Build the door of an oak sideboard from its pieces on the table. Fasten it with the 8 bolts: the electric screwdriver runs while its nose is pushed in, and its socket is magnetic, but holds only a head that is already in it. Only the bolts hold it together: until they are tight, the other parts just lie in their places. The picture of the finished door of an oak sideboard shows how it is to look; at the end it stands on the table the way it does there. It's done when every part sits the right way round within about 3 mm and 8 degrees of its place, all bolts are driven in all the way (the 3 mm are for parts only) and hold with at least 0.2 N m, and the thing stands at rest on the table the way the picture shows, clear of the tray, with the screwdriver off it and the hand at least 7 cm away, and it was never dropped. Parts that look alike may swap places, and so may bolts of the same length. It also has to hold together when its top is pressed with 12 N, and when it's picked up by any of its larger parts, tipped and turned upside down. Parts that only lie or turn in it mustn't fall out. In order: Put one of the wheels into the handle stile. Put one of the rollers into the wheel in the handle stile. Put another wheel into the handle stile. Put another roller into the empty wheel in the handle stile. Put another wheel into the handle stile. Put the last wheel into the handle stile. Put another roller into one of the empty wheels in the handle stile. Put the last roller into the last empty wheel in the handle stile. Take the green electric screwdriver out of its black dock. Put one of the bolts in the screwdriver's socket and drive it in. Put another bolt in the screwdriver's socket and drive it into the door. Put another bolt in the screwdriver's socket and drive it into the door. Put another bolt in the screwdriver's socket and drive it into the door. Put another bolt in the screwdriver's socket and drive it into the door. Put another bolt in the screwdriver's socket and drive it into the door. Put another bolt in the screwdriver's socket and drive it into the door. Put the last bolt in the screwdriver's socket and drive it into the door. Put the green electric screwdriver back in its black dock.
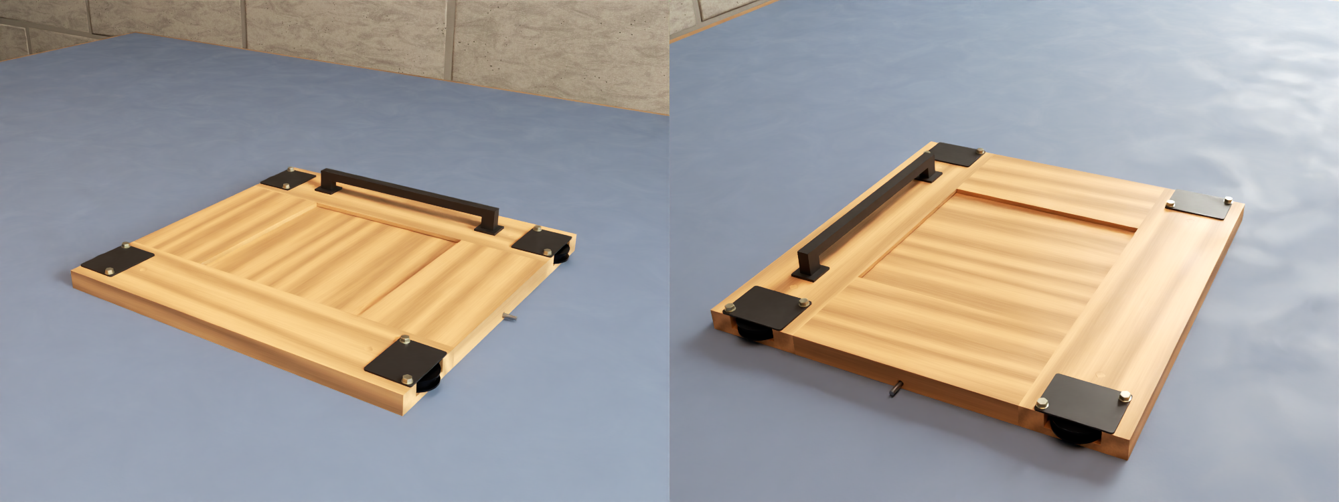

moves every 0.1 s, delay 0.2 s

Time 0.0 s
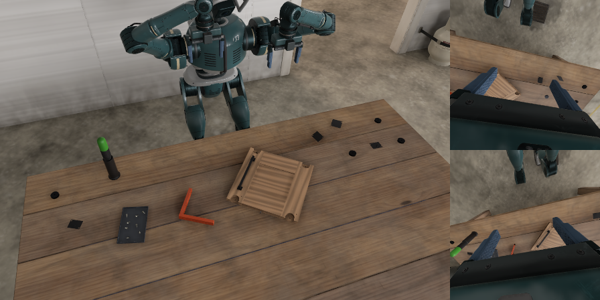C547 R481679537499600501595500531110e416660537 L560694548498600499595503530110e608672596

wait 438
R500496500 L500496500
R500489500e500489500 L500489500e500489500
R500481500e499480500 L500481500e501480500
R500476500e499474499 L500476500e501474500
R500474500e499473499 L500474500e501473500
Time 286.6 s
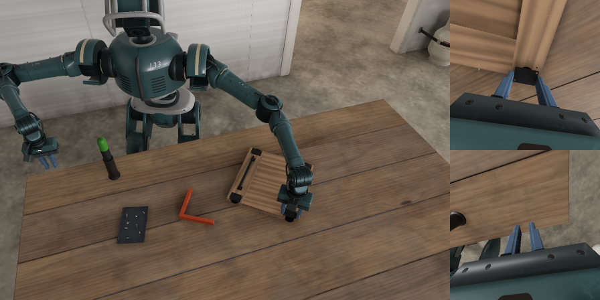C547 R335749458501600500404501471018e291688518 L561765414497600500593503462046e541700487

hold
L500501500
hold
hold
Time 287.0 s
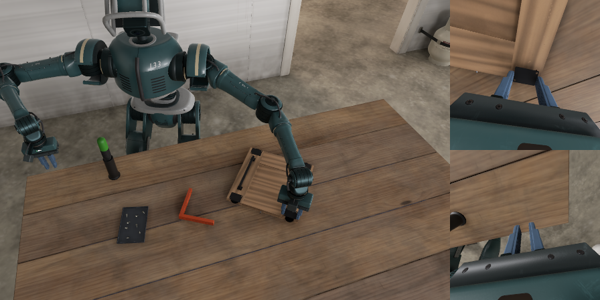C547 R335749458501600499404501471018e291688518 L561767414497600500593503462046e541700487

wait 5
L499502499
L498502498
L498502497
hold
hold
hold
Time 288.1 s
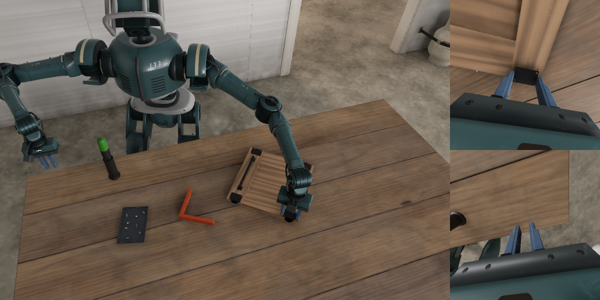C547 R335749458501600500404501471018e291688518 L561767414497600501593503462046e541700487

hold
hold
hold
hold
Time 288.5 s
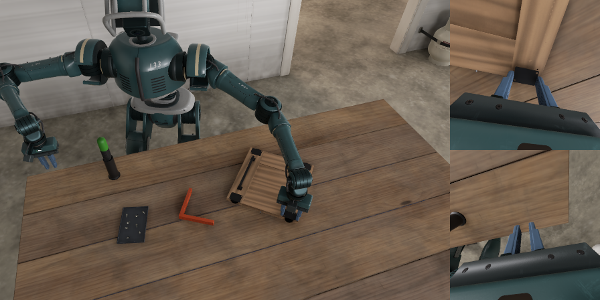C547 R335749458501600500404501471018e291688518 L561767414497600500593503462046e541700486

hold
L500500501
L501501502
L502502503
L501502502
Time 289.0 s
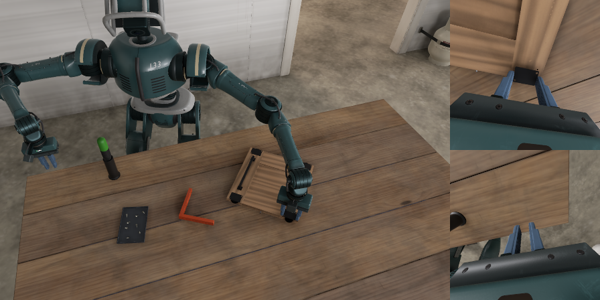C547 R335749458501600500404501471018e291688518 L561767414497600500593503462046e541700487

hold
L500502500
L501503500
L500503500
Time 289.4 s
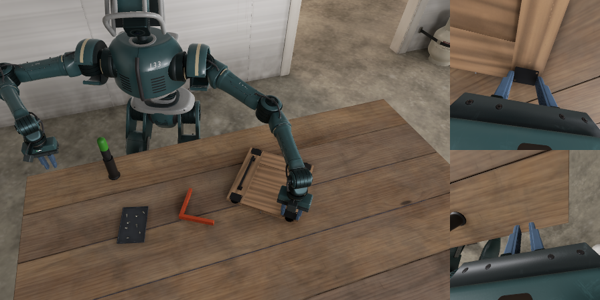C547 R335749458501600500404501471018e291688518 L561768414497600500593503462046e541700487

L500503500
L500503501
hold
hold
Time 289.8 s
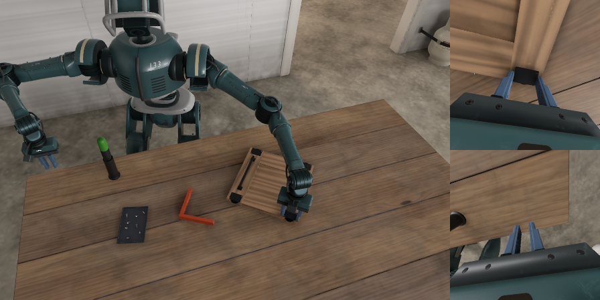C547 R335749458501600500404501471018e291688518 L561769415497600500593503462046e541701487

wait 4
L500502500500500500514
L500502500500500500511
hold
L499502500
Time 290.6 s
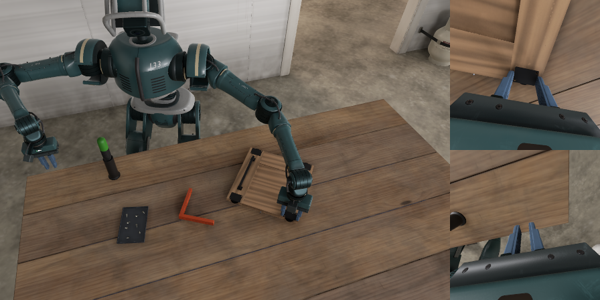C547 R335749458501600500404501471018e291688518 L561769415497600500593503462047e541701487

hold
hold
L500500500
L500496500
L500489500
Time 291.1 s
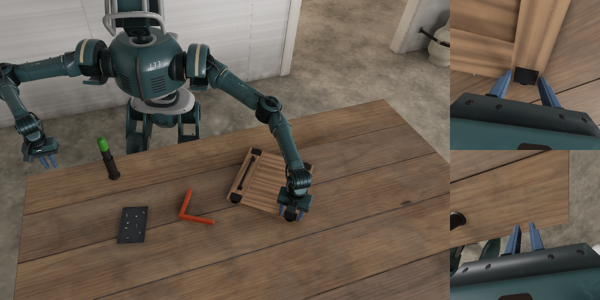C547 R335749458501600499404501471018e291688518 L561769415497600500593503462056e541701487

L500480500
L501477499
L500481499
L499488500
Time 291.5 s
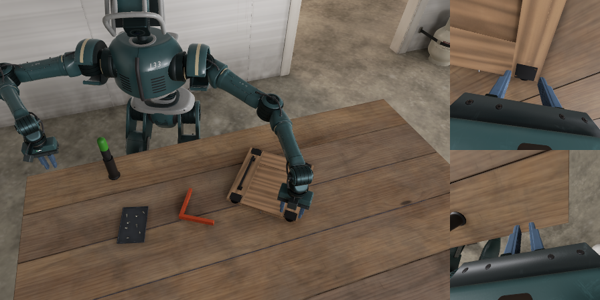C547 R335749458501600500404501471018e291688518 L561763415497600500593503462057e542699488

L500494500
hold
hold
hold
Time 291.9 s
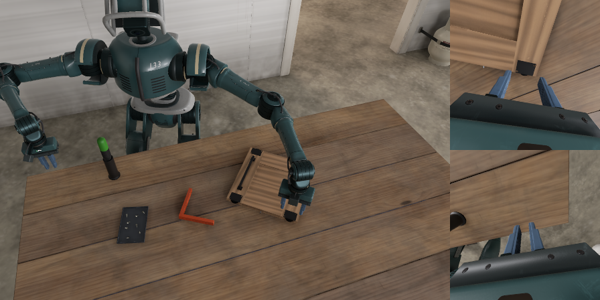C547 R335749458501600500404501471018e291688518 L561759414497600500592503462057e543697489

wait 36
L499499501500501500496
L495496501500502500500
L490492503500505500500
L482486505500509500500
